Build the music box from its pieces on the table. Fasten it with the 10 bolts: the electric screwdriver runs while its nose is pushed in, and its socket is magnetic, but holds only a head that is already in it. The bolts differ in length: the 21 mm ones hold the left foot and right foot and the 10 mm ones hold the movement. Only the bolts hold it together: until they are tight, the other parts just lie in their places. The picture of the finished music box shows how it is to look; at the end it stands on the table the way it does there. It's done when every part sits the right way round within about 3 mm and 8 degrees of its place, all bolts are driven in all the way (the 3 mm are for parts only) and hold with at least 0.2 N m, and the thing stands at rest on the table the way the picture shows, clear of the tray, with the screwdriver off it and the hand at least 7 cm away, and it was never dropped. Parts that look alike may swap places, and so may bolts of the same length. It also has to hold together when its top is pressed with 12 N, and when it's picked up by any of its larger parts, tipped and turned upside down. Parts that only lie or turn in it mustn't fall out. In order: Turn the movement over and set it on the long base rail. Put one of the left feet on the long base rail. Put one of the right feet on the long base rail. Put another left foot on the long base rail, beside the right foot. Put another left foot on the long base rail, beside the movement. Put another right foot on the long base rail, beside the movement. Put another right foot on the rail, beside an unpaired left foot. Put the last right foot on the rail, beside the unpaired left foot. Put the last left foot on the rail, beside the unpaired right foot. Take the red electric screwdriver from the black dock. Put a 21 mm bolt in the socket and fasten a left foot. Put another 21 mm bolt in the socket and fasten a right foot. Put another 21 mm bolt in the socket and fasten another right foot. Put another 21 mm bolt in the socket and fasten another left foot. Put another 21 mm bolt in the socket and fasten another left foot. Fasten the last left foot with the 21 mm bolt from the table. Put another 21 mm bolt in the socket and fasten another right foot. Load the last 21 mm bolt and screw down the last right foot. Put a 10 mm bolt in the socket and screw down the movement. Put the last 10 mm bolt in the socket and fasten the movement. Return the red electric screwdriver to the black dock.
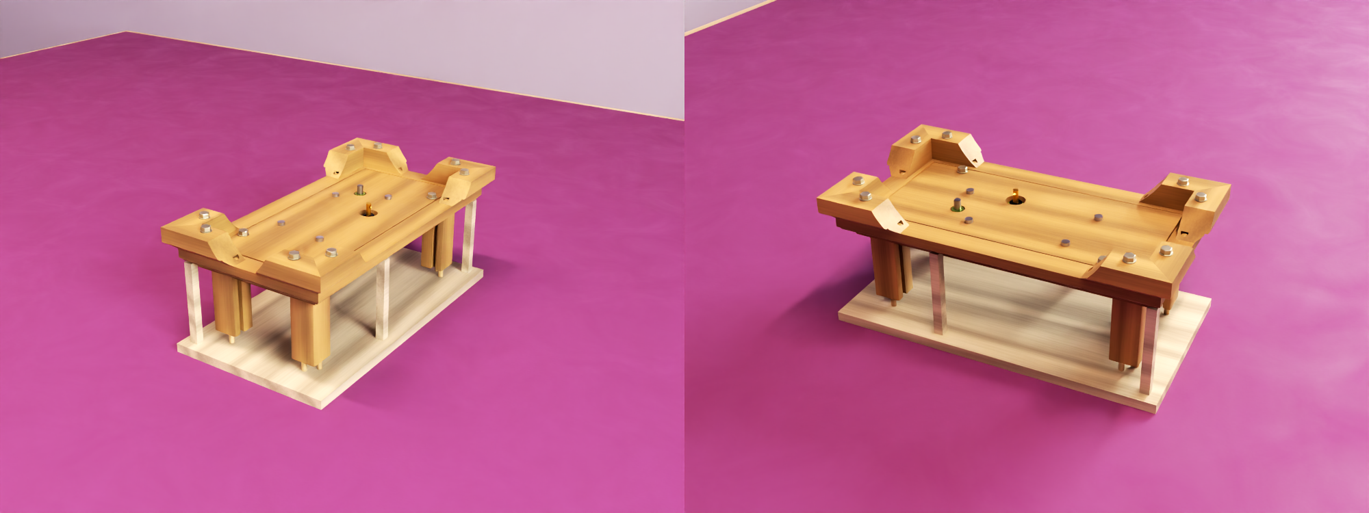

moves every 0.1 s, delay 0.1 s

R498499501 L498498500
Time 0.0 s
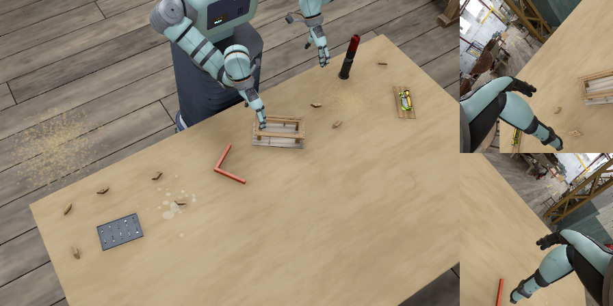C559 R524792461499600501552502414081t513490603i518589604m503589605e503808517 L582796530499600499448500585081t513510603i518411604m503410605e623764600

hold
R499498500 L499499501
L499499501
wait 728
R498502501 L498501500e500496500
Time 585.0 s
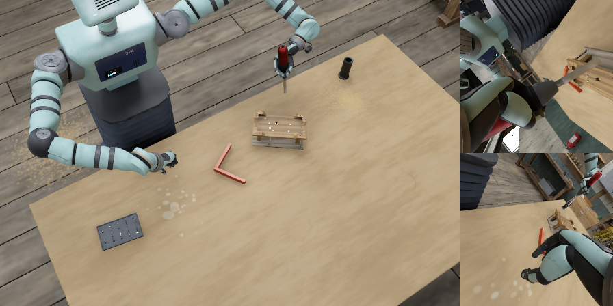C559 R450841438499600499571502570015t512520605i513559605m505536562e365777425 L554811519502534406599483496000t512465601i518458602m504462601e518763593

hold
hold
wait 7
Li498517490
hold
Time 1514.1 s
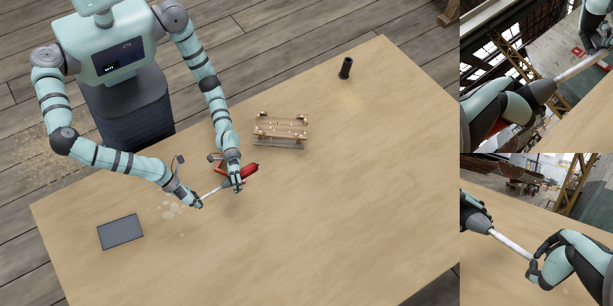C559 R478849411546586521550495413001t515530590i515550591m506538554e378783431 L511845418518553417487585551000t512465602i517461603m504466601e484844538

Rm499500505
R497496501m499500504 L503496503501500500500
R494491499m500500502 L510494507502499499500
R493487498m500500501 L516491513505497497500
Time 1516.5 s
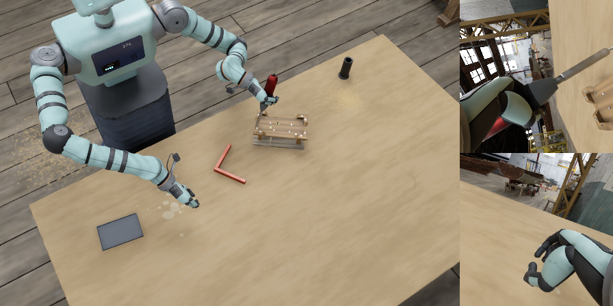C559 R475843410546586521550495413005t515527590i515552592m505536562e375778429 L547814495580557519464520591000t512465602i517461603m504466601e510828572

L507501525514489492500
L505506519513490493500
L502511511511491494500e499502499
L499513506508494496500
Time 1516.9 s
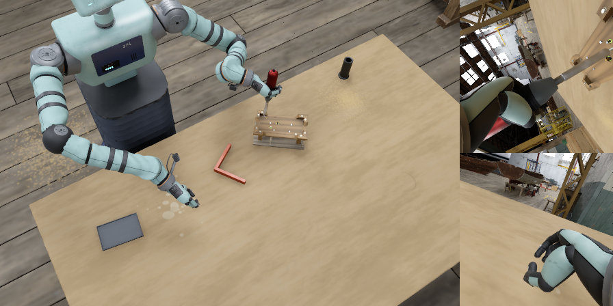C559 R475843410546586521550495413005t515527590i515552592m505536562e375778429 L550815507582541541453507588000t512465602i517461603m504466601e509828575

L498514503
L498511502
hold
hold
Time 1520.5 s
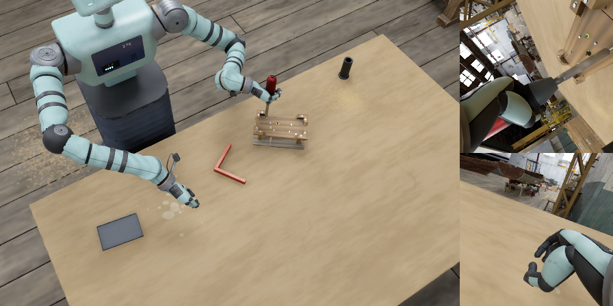C559 R475843410546586521550495413005t515527590i515552592m505536562e375778429 L550821509581535548448503586000t512465602i517461603m504466601e508829576

L500498501
hold
hold
hold
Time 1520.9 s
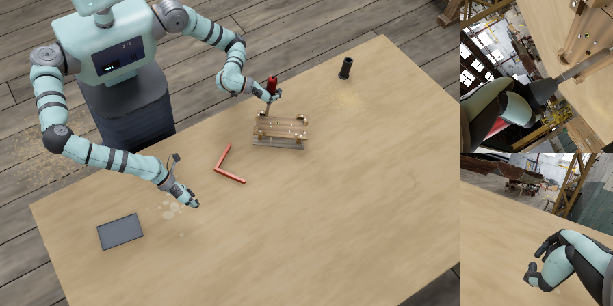C559 R475843410546586521550495413005t515527590i515552592m505536562e375778429 L551822509581535548448503586000t512465602i517461603m504466601e509828577

hold
hold
hold
hold
hold
hold
Li498522486
hold
hold
Li498523485
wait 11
Lt505480491
hold
hold
hold
hold
hold
hold
hold
hold
L499498500
hold
L498498500i498523484
L498499500
hold
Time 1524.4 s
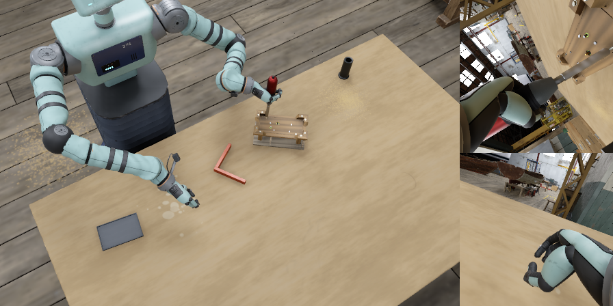C559 R475843410546586521550495413005t515527590i515552592m505536562e375778429 L551822509581535548448503586000t512465602i517461603m504466601e509828577

L499499501
L498500501i498522485
hold
L498499500
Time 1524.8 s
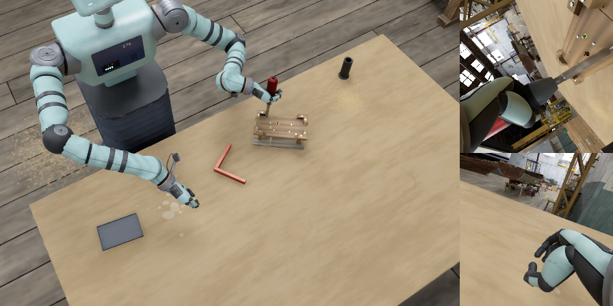C559 R475843410546586521550495413005t515527590i515552592m505536562e375778429 L551823509581535548448503586000t512465602i517461603m504466601e508829577

L498500500
L498500501
L498499501
L498499500
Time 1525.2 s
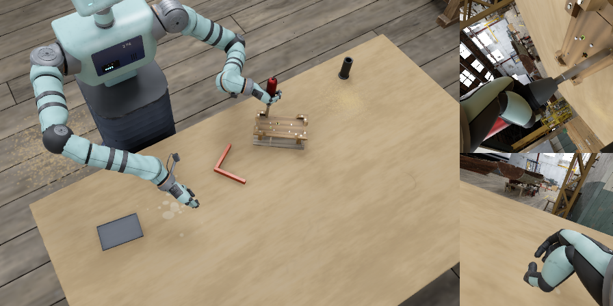C559 R475843410546586521550495413005t515527590i515552592m505536562e375778429 L551824509581535548448503586000t512465602i517461603m504466601e508829577

L498500500
L498497500
hold
hold
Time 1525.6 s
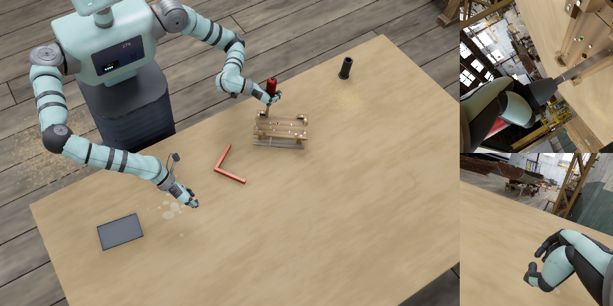C559 R475843410546586521550495413005t515527590i515552592m505536562e375778429 L550824509581535548448503586000t512465602i517461603m504466601e508829577

hold
Lt506480491
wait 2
L499498500499499500500
L499500500
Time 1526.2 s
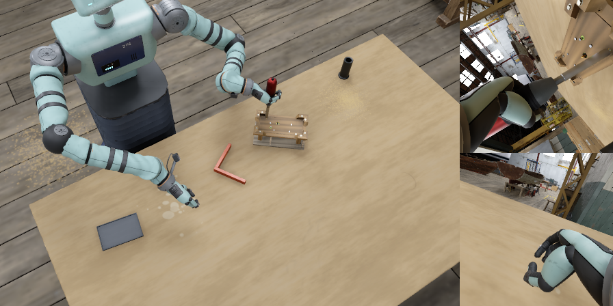C559 R475843410546586521550495413005t515527590i515552592m505536562e375778429 L551824509581535548448503586000t512465602i517461603m504466601e508829577

L499501501
L499502501
hold
hold
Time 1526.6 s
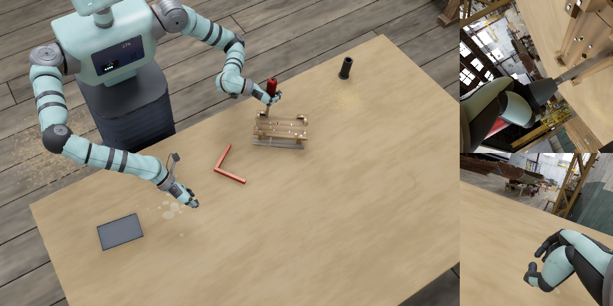C559 R475843410546586521550494413005t515527590i515552592m505536562e375778429 L551824509580535548447503585000t512465602i517461603m504466601e508829577

L499500500
hold
hold
L499500501
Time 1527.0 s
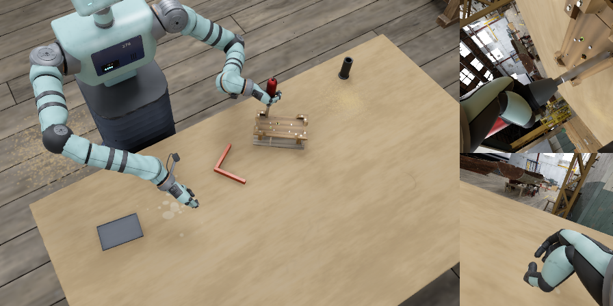C559 R475843410546586521550495413005t515527590i515552592m505536562e375778429 L551825509580536548447503585000t512465602i517461603m504466601e508829577

hold
hold
hold
L499501500
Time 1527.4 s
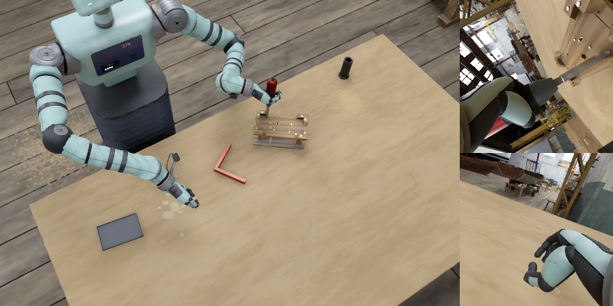C559 R475843410546586521550495413005t515527590i515552592m505536562e375778429 L551825509580536548447503585000t512465602i517461603m504466601e508829577

hold
hold
L499500500
hold
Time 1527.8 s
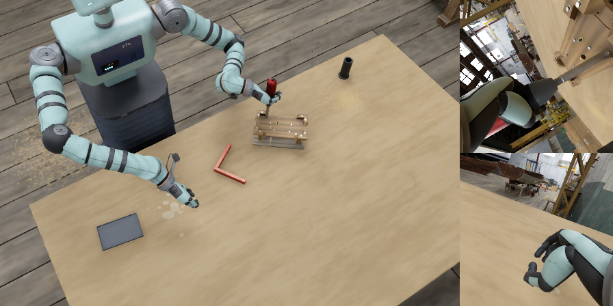C559 R475843410546586521550494413005t515527590i515552592m505536562e375778429 L551825509580536548447503585000t512465602i517461603m504466601e508829577

hold
hold
L499500501
hold
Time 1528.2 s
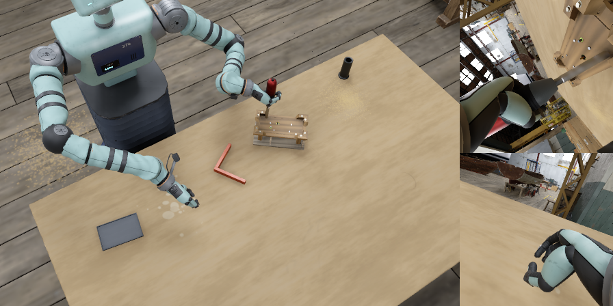C559 R475843410546586521550495413005t515527590i515552592m505536562e375778429 L551825509580536548448503585000t512465602i517461603m504466601e508829577

hold
hold
hold
L499500500
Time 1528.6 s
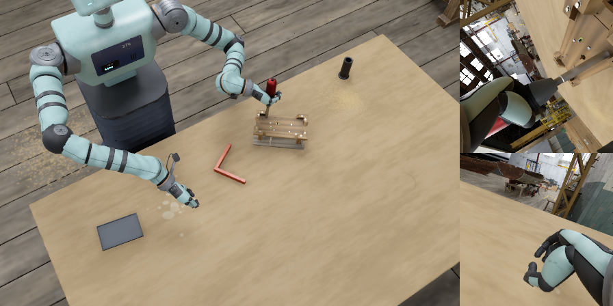C559 R475843410546586521550495413005t515527590i515552592m505536562e375778429 L551825509580536548447503585000t512465602i517461603m504466601e508829577

hold
hold
L500500501
hold
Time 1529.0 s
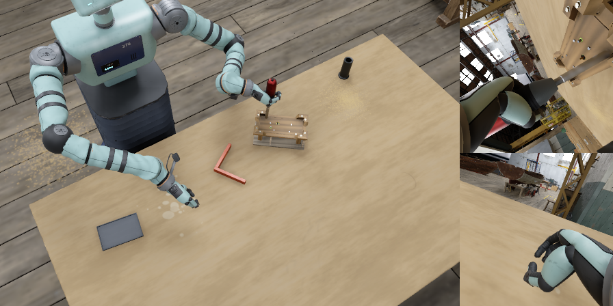C559 R475843410546586521550495413005t515527590i515552592m505536562e375778429 L550825509580536548447503585000t512465602i517461603m504466601e508830577

hold
L499500500
hold
hold
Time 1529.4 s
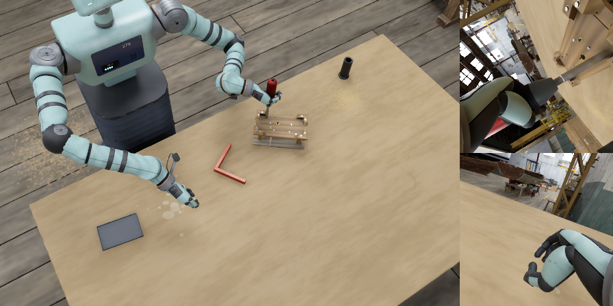C559 R475843410546586521550495413005t515527590i515552592m505536562e375778429 L551825509580536548447503585000t512465602i517461603m504466601e508829577

hold
hold
L499500501
hold
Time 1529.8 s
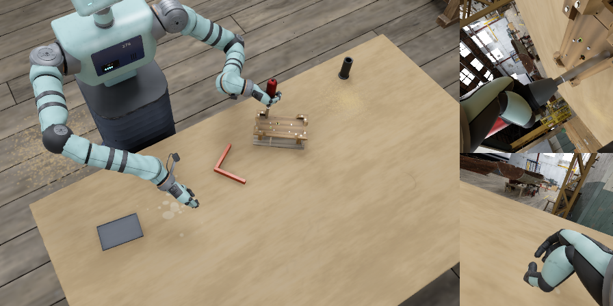C559 R475843410546586521550495413005t515527590i515552592m505536562e375778429 L551825509580536548447503585000t512465602i517461603m504466601e508829577

hold
hold
L499500500
hold
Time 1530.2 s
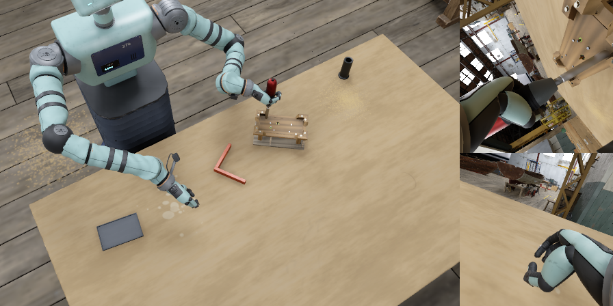C559 R475843410546586521550495413005t515527590i515552592m505536562e375778429 L551825509580535548447503585000t512465602i517461603m504466601e508829577

L499501500
hold
hold
hold
hold
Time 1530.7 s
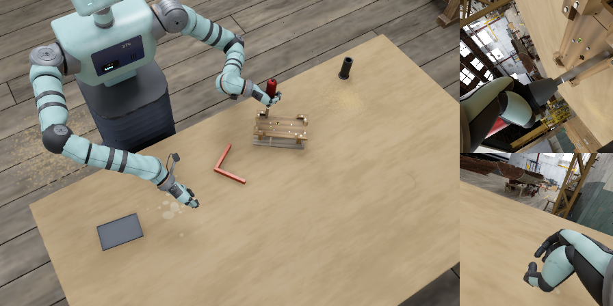C559 R475843410546586521550495413005t515527590i515552592m505536562e375778429 L551826509580536548447504585000t512465602i517461603m504466601e507830577

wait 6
L499499500
L499497501
L501496498503501502500
L505498493507501506500
L508500489510500508500
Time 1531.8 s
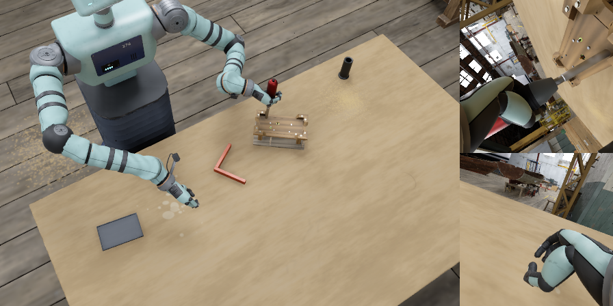C559 R475843410546586521550495413005t515527590i515552592m505536562e375778429 L551825508580536549448499585000t512465602i517461603m504466601e508829577

L509501488511500509500
L509501488511500509500
L509502489510500509500
L509503489510500510500
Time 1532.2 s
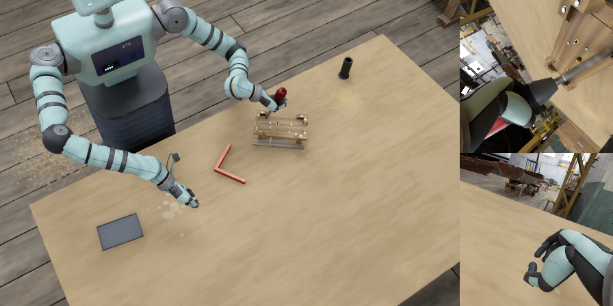C559 R475843410546586521550495413005t515527590i515552592m505536562e375778429 L556827503574538555449478583000t512465602i517461603m504466601e509829567

L508504490511500510500e505493478
L505501492508500507500
L502497497503500503500
L499493500
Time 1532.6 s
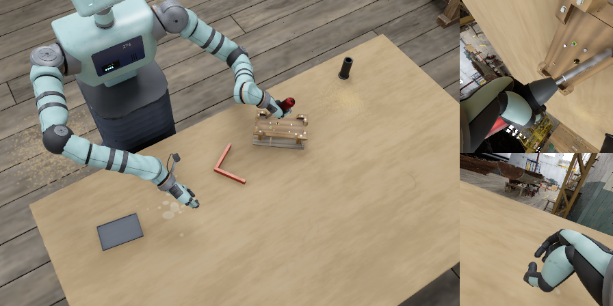C559 R475844410546586521550495413005t515527590i515552592m505536562e375778429 L560829499570538561453461579000t512465602i517461603m504466601e511827558

L498491499
L497492498
L496493498
L496494498
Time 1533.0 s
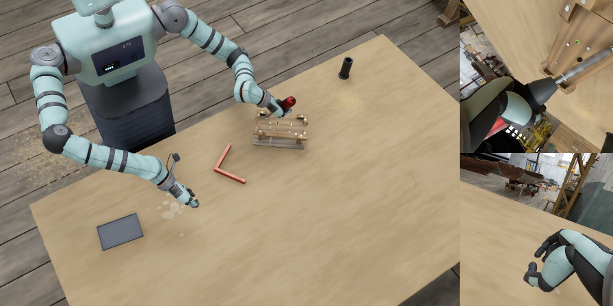C559 R475843410546586521550494413005t515527590i515552592m505536562e375778429 L559827498570538561453461579000t512465602i517461603m504466601e511826556

hold
hold
hold
Lt507480491
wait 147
L499495500
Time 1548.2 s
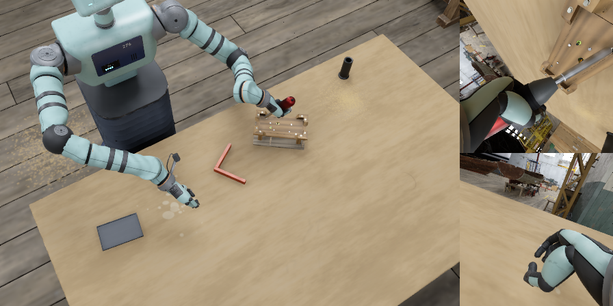C559 R475843410546586521550495413005t515527590i515552592m505536562e375778429 L559826498570538561453461579000t512465602i517461603m504466601e511826556

L500489498
L500483497
L499480497
L498483499
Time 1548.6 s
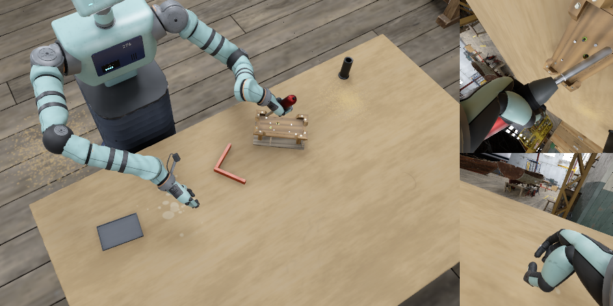C559 R475843410546586521550495413005t515527590i515552592m505536562e375778429 L560822497570538561453461579000t512465602i517461603m504466601e511826554

L498489500
hold
hold
hold
B500501500
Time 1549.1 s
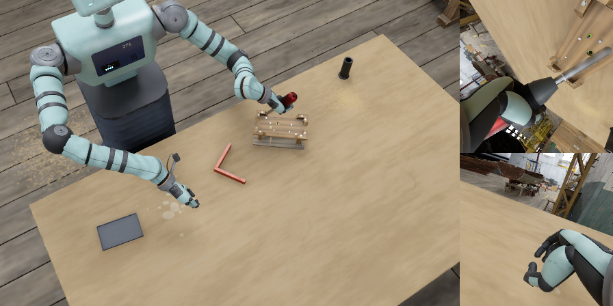C559 R475843410546586521550495413005t515527590i515552592m505536562e375778429 L560819496570538561453461579000t512465602i517461603m504466601e511825551

B500506500
B500516500
B500527500
B500536500
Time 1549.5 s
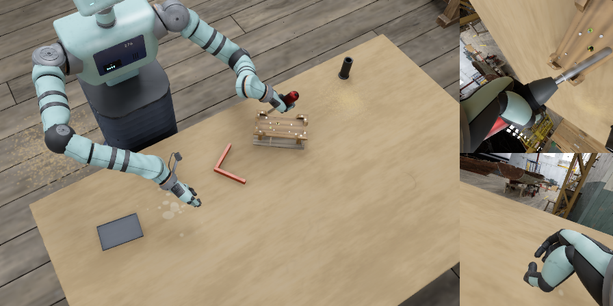C559 R478843412547586521549495413005t515527590i515552592m505536562e377778431 L562818498570537561453461579000t512465602i517461603m504466601e514825553

B500545500
B499553500
B499558500
B500562500
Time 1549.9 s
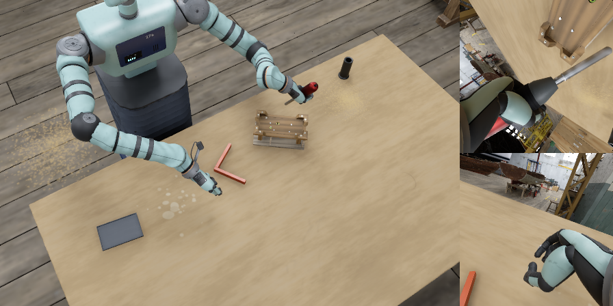C559 R497843423546586521550495413005t515527590i515552592m505536562e394778441 L581819510570538561453461579000t512465602i517461603m504466601e531825563

B500565500
B500566500
B500565500
B499562500
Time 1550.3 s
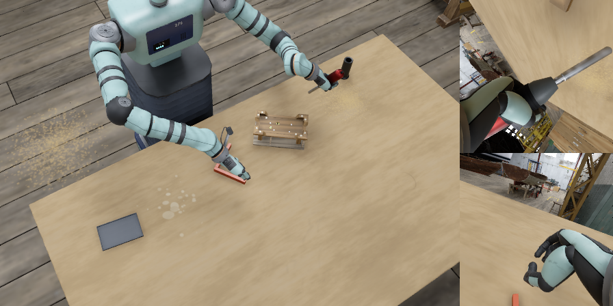C559 R522843438546586521550495413005t515527590i515552592m505536562e418778456 L606819524570538561453461579000t512465602i517461603m504466601e555825578

B499556500
B500550500
B500543500
B500533500
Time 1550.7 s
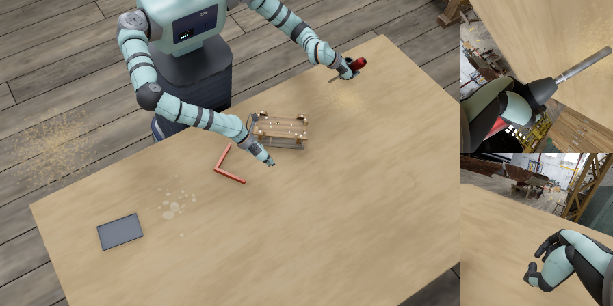C559 R542843451546586521549494413005t515527590i515552592m505536562e439778469 L627819537570538561453461579000t512465602i517461603m504466601e576825591

B500523500
B500513500
hold
hold
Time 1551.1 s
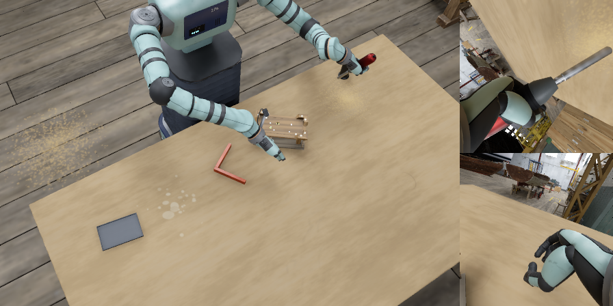C559 R550843455546586521549495413005t515527590i515552592m505536562e449778475 L635819542570538561453461579000t512465602i517461603m504466601e586825596

hold
hold
hold
L500498502
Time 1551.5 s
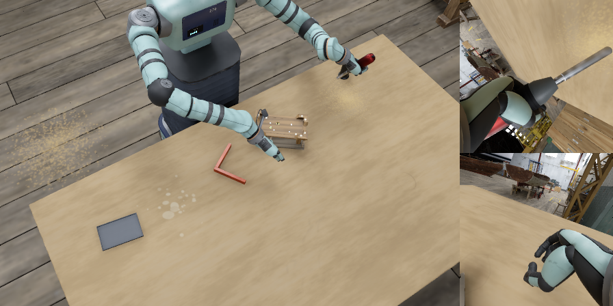C559 R549843455546586521549495413005t515527590i515552592m505536562e449778475 L634819541570538561453461579000t512465602i517461603m504466601e586825597

hold
hold
hold
hold
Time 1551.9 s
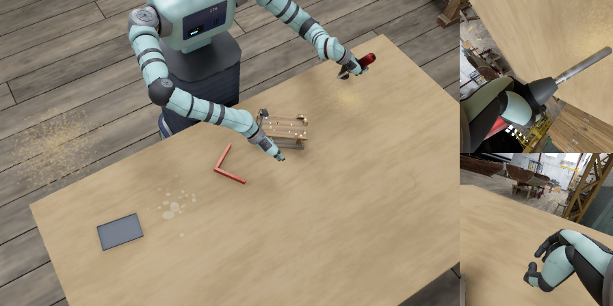C559 R549843455546586521549495413005t515527590i515552592m505536562e449778475 L634819542570538561453461579000t512465602i517461603m504466601e586825597

hold
L499497502
L500495510497501499500
L502493520495503497500
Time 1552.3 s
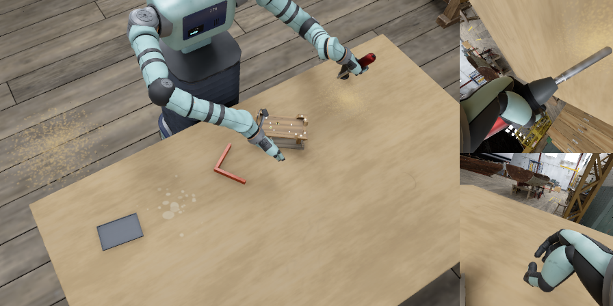C559 R549843455546586521549495413005t515527590i515552592m505536562e449778475 L634819542570538560453461579000t512465602i517461603m504466601e586825597

L503492531491505494500
L504491539488506491500
L504491540487507490500
L504491539487508491500
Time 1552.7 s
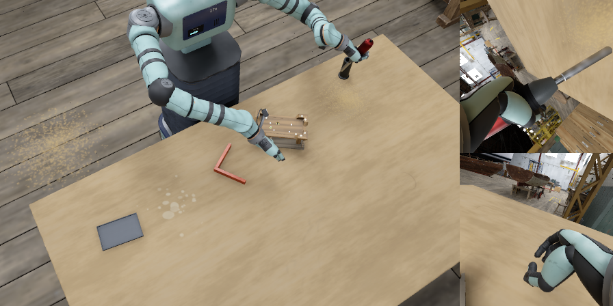C559 R549843455546586521550495413005t515527590i515552592m505536562e449778475 L637816556579538549457478587000t512465602i517461603m504466601e588823617

L504491539487508491500
L504491539488508491500
L503491533491506492500e480483550
L502493525494504495500
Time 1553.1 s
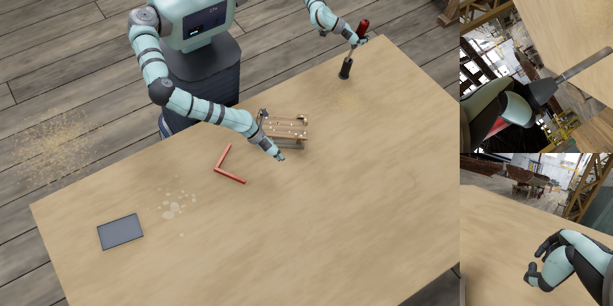C559 R549843455546586521550495413005t515527590i515552592m505536562e449778475 L640813572589534531467501594000t512465602i517461603m504466601e582815648

L501495514497502498500
hold
hold
hold
